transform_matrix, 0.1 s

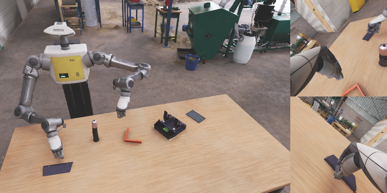R 688 -74 814, 17 6 -98, 95 24 18, 0, tips 18 39 122, 19 63 124, 7 47 80, -11 44 71. L 608 338 1018, 0 0 -100, -91 42 0, 0, tips 19 -46 122, 20 -56 123, 7 -48 70, -11 -45 63. Base. Camera 1580 218 1892, -78 23 -58, 25 97 4
right matrix: -0.248 0.953 0.174 0.688 0.969 0.241 0.061 -0.074 0.016 0.184 -0.983 0.814; gripper: 0.000; thumb: 0.018 0.039 0.122; index: 0.019 0.063 0.124; middle: 0.007 0.047 0.080; ring: -0.011 0.044 0.071
left matrix: -0.418 -0.908 0.001 0.608 -0.908 0.418 0.000 0.338 -0.001 -0.001 -1.000 1.018; gripper: 0.000; thumb: 0.019 -0.046 0.122; index: 0.020 -0.056 0.123; middle: 0.007 -0.048 0.070; ring: -0.011 -0.045 0.063
base: 0.000 0.000 0.000

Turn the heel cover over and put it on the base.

right matrix: -0.085 0.980 0.178 0.695 0.996 0.082 0.022 -0.054 0.007 0.179 -0.984 0.812; thumb: 0.018 0.039 0.123; middle: 0.007 0.047 0.081
left gripper: 0.001; thumb: 0.019 -0.049 0.121; index: 0.020 -0.053 0.121
